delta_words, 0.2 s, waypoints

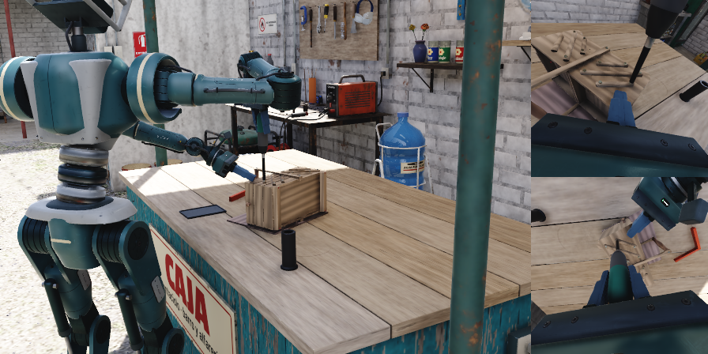R -17 270 1719, 14 99 9, -57 1 83, 32. L -61 431 1747, 86 47 -19, -22 1 -98, 0. Base. Camera 599, -1 24 97, 100 3 0

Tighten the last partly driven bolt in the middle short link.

R down 2 tipaway 0 close 32 L down 1 tipaway 0 B500500500
